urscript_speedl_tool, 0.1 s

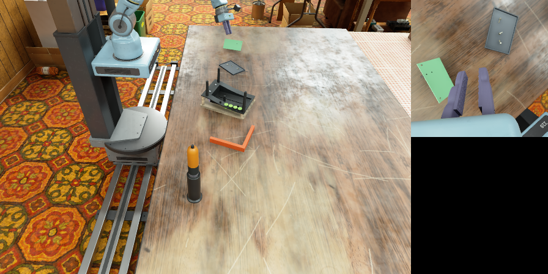R 114 621 1420, 31 82 -48, -48 -30 -82, 19. Base. Camera 1508, 0 69 72, 100 0 0

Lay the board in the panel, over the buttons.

speedl(in_tool([-0.083, -0.149, -0.103, -0.38, 0.12, -0.50]), a=5)
rq_move(187)
set_base([0.000, 0.000, 0.00])
